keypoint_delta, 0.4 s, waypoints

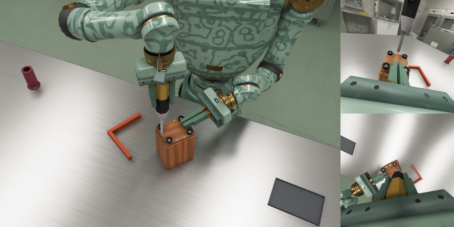R -18 632 556, 3 99 -13, -97 0 -24, 33. L 47 776 594, -87 22 -45, -46 0 89, 3. Base. Camera 933, 0 78 63, 100 0 0

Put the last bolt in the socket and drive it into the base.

R499505498470500493533501509 L499511498500512506504512498 B500500500
